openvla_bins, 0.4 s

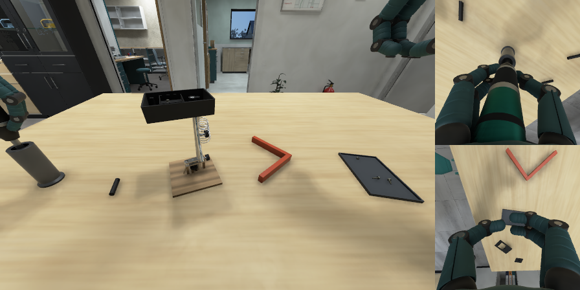R 255 -118 196, 2 82 57, 1 -57 82, 6, tips 0 -12 129, 12 11 131, -12 11 131. L -407 -40 270, 2 81 58, -86 31 -40, 17, tips 0 18 145, 12 -19 147, -12 -14 146. Base. Head 0 35. Camera 273, 0 -82 -58

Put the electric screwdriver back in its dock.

128 128 128 128 128 128 12 128 128 128 128 128 128 128 128 128 128 135 133 129 128 128 4 128 128 128 128 128 128 128 128 128 128 128 128 128 128
